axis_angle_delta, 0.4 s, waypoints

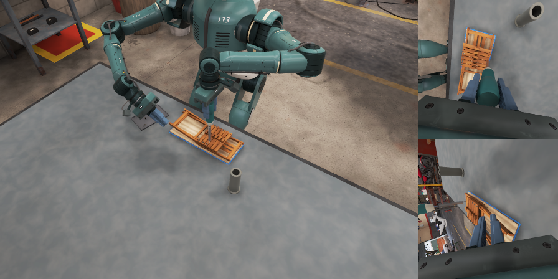R 476 15 863, -13 77 -63, 33 -56 -76, 10. L 432 209 996, -1 0 -100, 100 1 -1, 34. Base. Camera 1038 621 1704, -53 -37 -76, -57 82 0

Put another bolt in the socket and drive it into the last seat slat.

right position: -1.1 -4.9 -0.4; rotation: -0.44 0.57 -0.70 48.2
left position: -0.1 0.1 -0.1; rotation: -0.92 -0.07 -0.39 0.2; gripper: 0.0
base: 0.0 0.0 0.0
